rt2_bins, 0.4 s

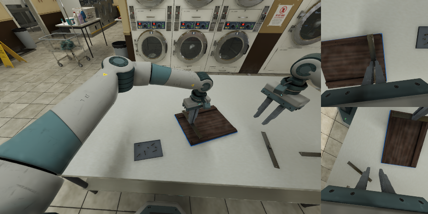R 524 -457 176, 0 0 -100, 94 35 0, 34. L 583 -154 71, 0 0 -100, -36 93 0, 7. Base. Camera 137 1 606, 72 4 -70, 5 -100 0

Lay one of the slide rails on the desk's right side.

0 128 128 128 128 128 128 187 129 127 123 128 127 127 254 128 128 128
